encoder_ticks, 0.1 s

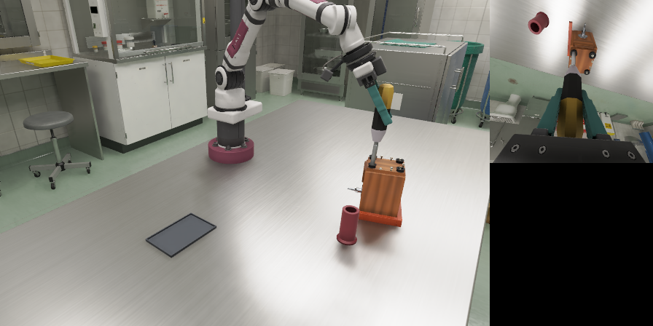R joints 18 30 76 7 58 -60, 553 -106 279, 50 14 -85, -27 96 0, 34. Camera 745 -935 530, -53 73 -43, 81 59 0
2254,2391,2910,2129,2709,1360,34

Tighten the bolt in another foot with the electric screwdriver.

2253,2389,2910,2127,2709,1361,1
